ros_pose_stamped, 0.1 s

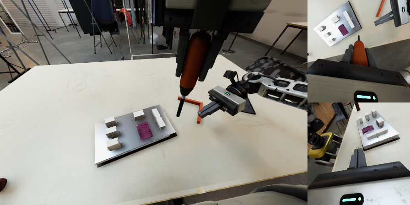R 324 -223 113, -23 88 -41, 97 18 -16, 2. L 293 -112 311, 1 0 -100, -48 -88 -1, 34. Base. Head -8 46. Camera 120 -12 415, 69 -10 -72, -15 -99 0
right_pose: {position: {x: 0.3243, y: -0.2233, z: 0.1127}, orientation: {x: -0.569, y: -0.616, z: -0.293, w: 0.459}}
right_gripper: {position: 0.0016}
left_pose: {position: {x: 0.2928, y: -0.1122, z: 0.3108}, orientation: {x: -0.969, y: 0.247, z: -0.002, w: 0.003}}
left_gripper: {position: 0.0344}
base: {forward: 0.0000, left: 0.0000, turn_left: 0.000}
head: {pan: -0.146, tilt: 0.804}

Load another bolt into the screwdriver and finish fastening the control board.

right_pose: {position: {x: 0.3100, y: -0.1781, z: 0.1226}, orientation: {x: -0.503, y: -0.617, z: -0.356, w: 0.490}}
right_gripper: {position: 0.0000}
left_pose: {position: {x: 0.2925, y: -0.1119, z: 0.3120}, orientation: {x: -0.969, y: 0.248, z: -0.002, w: 0.003}}
left_gripper: {position: 0.0000}
